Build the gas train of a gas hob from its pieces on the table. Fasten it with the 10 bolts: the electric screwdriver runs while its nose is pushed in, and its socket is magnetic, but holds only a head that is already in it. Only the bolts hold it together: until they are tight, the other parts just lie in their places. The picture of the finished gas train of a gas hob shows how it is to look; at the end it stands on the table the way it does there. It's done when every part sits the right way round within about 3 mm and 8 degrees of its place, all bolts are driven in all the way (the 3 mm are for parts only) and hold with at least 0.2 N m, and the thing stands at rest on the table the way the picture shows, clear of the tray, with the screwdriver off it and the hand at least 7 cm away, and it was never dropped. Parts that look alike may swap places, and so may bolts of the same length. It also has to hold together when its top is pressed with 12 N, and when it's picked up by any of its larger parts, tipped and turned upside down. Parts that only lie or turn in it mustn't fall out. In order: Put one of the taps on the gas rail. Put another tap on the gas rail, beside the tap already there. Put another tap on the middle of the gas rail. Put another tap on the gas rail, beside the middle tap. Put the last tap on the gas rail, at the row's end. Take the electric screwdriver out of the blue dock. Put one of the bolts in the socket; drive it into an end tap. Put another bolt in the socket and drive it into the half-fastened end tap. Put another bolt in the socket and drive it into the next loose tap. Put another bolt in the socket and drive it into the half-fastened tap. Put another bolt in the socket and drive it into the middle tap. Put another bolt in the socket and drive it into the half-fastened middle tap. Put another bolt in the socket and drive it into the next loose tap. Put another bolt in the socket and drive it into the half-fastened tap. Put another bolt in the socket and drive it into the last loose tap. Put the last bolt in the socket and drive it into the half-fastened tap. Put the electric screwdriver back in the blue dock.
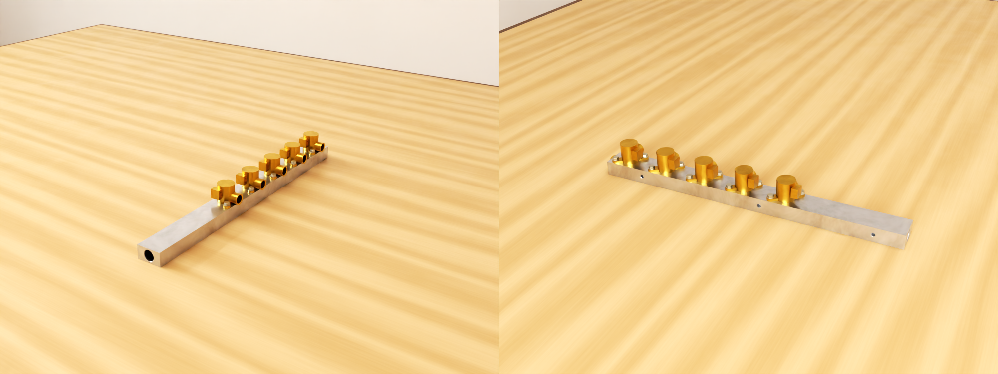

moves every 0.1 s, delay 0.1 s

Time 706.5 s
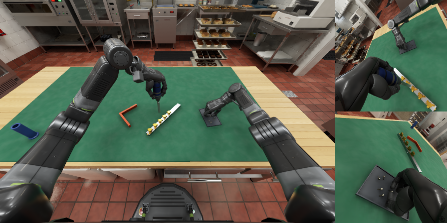C550 R568644360497600500401497485001t517535606i518559608m506543574r490540566l479539560e587583293 L486579343501600503414503450025t520474624i524433625m507436624r490457556l478458550e413579296 E500546

R499502499i500499500
Rt501501500
R499501498t501503499i501497499m500500498r500501498l500500498
Rt501506498i501495498m500500497r500500497l501500497
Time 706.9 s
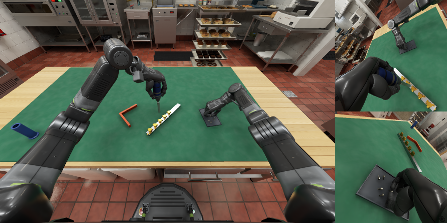C550 R568644361497600500401497485000t518537605i519558607m506543574r490540566l479539560e586582294 L486579343501600503414503450025t520474624i524433625m507436624r490457556l478458550e414579297 E500546

Rm500500497
Ri500497499m500500497r500500497l501501497
Rt500501500m500500497r500500497
R500500499t500500501i500499501m500500497l500500498
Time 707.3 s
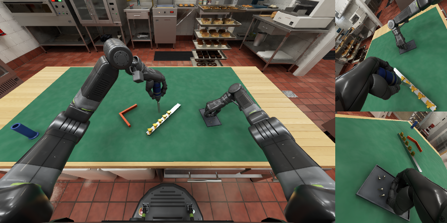C550 R568644360497600500401497485000t518541604i519554606m506543569r490540562l479540556e587583293 L486579343501600503414503450025t520474624i524433625m507436624r490457556l478458550e413579296 E500546

Rm500500497r500501497l500500498
Ri500498500m500501498r500501498l500501498
Rt500501500l500501499
R500501499r500501500
